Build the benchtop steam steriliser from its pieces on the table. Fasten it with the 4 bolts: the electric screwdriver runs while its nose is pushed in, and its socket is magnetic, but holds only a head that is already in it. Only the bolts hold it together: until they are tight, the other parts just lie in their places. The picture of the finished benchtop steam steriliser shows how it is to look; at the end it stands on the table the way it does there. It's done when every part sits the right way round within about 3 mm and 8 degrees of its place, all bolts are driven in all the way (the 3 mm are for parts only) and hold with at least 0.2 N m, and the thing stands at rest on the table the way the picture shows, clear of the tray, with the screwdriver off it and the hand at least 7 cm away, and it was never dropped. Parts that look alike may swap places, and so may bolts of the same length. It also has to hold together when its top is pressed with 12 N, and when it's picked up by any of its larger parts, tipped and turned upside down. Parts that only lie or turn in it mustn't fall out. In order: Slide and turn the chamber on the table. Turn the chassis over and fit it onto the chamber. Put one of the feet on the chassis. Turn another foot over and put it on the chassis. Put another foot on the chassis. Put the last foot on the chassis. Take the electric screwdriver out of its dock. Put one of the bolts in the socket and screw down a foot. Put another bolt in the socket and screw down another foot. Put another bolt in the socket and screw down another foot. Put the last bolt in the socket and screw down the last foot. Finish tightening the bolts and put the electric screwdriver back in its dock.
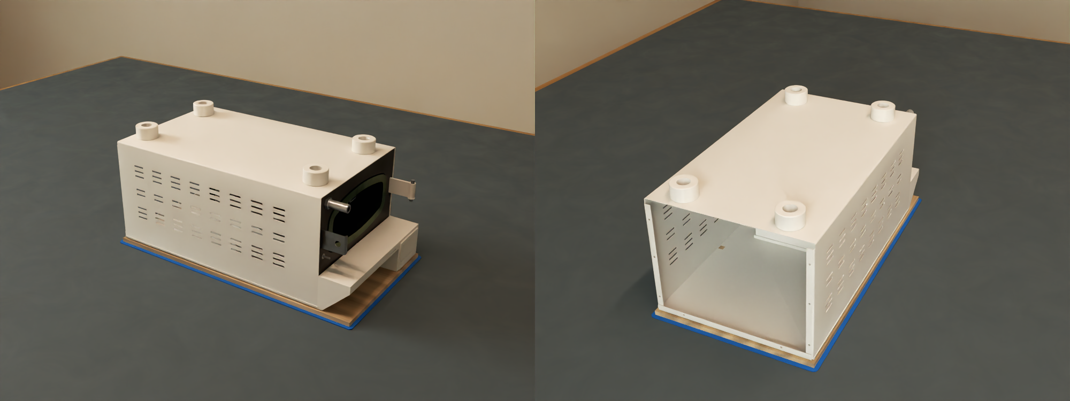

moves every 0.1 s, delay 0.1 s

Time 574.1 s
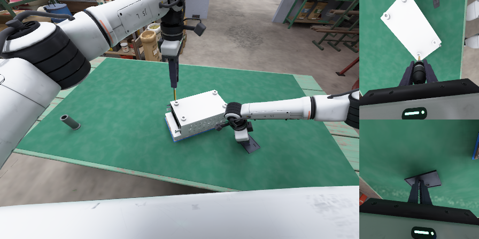C554 R591645317555583490516501599006e608547292 L497582356501600500483500401030e448525300

R500502500
R500500500
hold
hold
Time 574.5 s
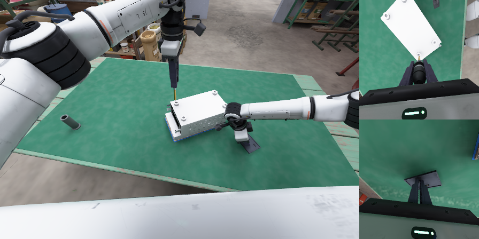C554 R591645317555583491516501599006e608547292 L497582356501600500483500401030e448525300

hold
hold
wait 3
R500500500500500500514
R500500500500500499505
